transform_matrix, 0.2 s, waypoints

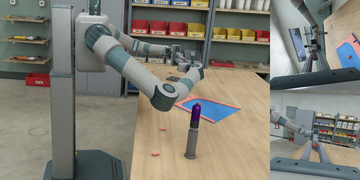R 571 -7 240, 0 100 -1, 100 0 0, 28. L 570 9 240, -1 -100 0, 0 0 -100, 20. Base. Camera 55 -1655 632, 14 93 -33, 99 -13 6
right matrix: 0.001 1.000 0.000 0.571 0.007 0.000 1.000 -0.007 1.000 -0.001 -0.007 0.240; gripper: 0.028
left matrix: -1.000 -0.001 -0.006 0.570 0.006 -0.004 -1.000 0.009 0.001 -1.000 0.004 0.240; gripper: 0.020
base: 0.000 0.000 0.000

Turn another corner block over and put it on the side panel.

right matrix: 0.001 1.000 0.000 0.571 0.007 0.000 1.000 -0.013 1.000 -0.001 -0.007 0.240; gripper: 0.000
left matrix: -1.000 0.000 -0.004 0.571 0.004 -0.004 -1.000 0.017 0.000 -1.000 0.004 0.240
